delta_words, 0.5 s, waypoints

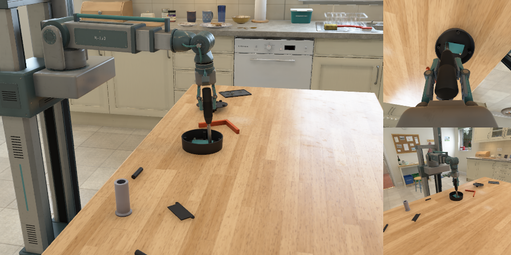R 50 498 1537, 7 100 4, -100 7 -3, 33. Base. Camera 674, -1 36 93, 100 2 0

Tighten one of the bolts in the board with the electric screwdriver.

R right 10 down 12 away 7 tipnear 3 tipleft 4 close 10
